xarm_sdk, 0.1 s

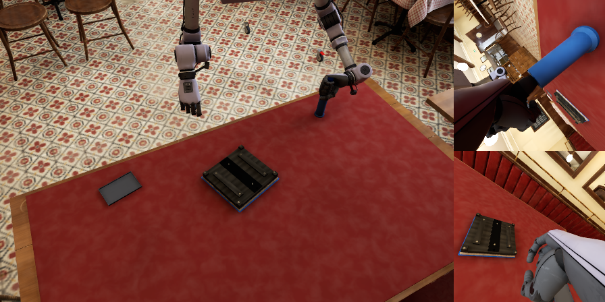R 440 -289 231, 0 -1 -100, 100 0 0, 5, tips 15 32 108, 22 61 109, 5 44 74, -11 40 66, -27 38 59. L 377 279 161, 77 -63 -6, 64 76 11, 0, tips 35 -61 106, 21 -38 72, 5 -38 70, -11 -32 64, -26 -31 61. Base. Camera 1447 -354 1205, -63 12 -77, 18 98 0
right.set_servo_cartesian([440.0, -288.9, 231.4, 179.9, 0.3, 89.9])
right.set_gripper_position(46)
right.move_thumb(15.0, 32.0, 108.0)
right.move_index(22.1, 60.7, 109.3)
right.move_middle(5.0, 43.8, 73.7)
right.move_ring(-11.3, 40.2, 66.0)
right.move_little(-27.1, 37.6, 59.0)
left.set_servo_cartesian([376.8, 279.0, 161.1, 118.9, 82.5, 79.2])
left.set_gripper_position(0)
left.move_thumb(34.7, -60.5, 106.2)
left.move_index(21.0, -37.5, 71.8)
left.move_middle(5.0, -38.2, 69.6)
left.move_ring(-10.7, -32.5, 64.3)
left.move_little(-25.7, -31.5, 60.8)
base.move(0.0, 0.0, 0.0)

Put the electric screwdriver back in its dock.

right.set_servo_cartesian([439.9, -289.5, 231.9, 179.9, 0.3, 89.9])
right.set_gripper_position(47)
right.move_thumb(15.1, 31.6, 108.0)
right.move_index(22.3, 60.8, 109.2)
right.move_ring(-11.4, 40.1, 65.7)
right.move_little(-27.3, 37.5, 58.5)
left.set_servo_cartesian([377.1, 279.7, 156.9, 107.1, 82.9, 67.2])
left.set_gripper_position(374)
left.move_thumb(23.8, -5.9, 126.2)
left.move_index(23.9, -83.7, 124.8)
left.move_middle(5.0, -77.1, 120.5)
left.move_ring(-12.1, -61.5, 112.4)
left.move_little(-27.7, -43.0, 90.9)
base.move(0.1, 0.0, 0.0)
